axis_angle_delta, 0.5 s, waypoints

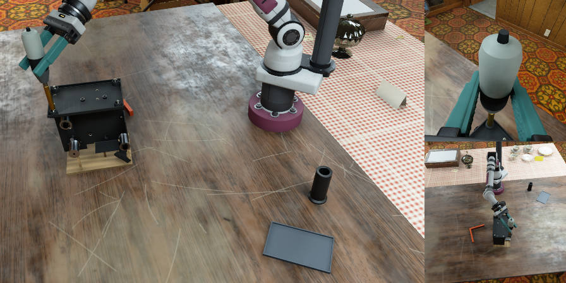R 487 -423 328, 87 -15 -47, -17 -99 0, 36. Camera 1024 250 795, -68 -31 -66, -42 91 1

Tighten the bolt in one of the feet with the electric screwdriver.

position: 0.0 0.0 -0.2; rotation: -1.00 -0.06 0.06 0.1; gripper: 0.0
